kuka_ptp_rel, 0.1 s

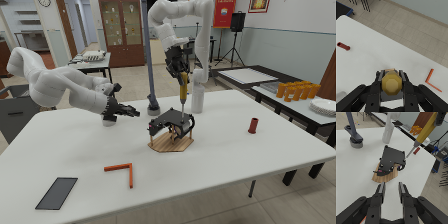R joints -36 61 -74 73 3 85 116, 497 -171 1054, -39 71 -59, 70 64 32, 30. L joints 36 15 -24 81 37 86 88, 437 76 1161, 43 25 -86, 50 -87 -1, 32. Camera 1146 -181 1410, -85 22 -49, 25 97 -1

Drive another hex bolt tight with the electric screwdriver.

L: PTP_REL {A1 0.13, A2 0.17, A3 -0.02, A4 0.20, A5 0.09, A6 -0.22, A7 -0.34}
L: GRIP(22.2)
